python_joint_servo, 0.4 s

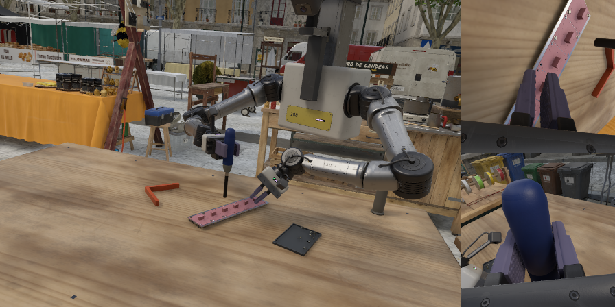R joints 60 31 -72 97 -38 14 -77, 564 39 239, 27 96 2, 96 -27 0, 31. L joints 60 42 -89 123 24 -60 -56, 474 85 76, 58 -37 -73, 30 -73 61, 10. Torso joints 291. Base. Camera 1240 689 501, -69 -66 -28, -71 70 9
right.servo_j([1.043, 0.535, -1.262, 1.689, -0.663, 0.242, -1.339])
right.gripper.move(0.031)
left.servo_j([1.047, 0.740, -1.555, 2.143, 0.419, -1.045, -0.985])
left.gripper.move(0.010)
torso.move(0.291)
base.move(0.000, 0.000, 0.000)

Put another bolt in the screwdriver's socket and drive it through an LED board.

right.servo_j([1.042, 0.534, -1.260, 1.686, -0.663, 0.244, -1.341])
right.gripper.move(0.000)
left.servo_j([0.969, 0.927, -1.360, 2.118, 0.872, -1.050, -0.572])
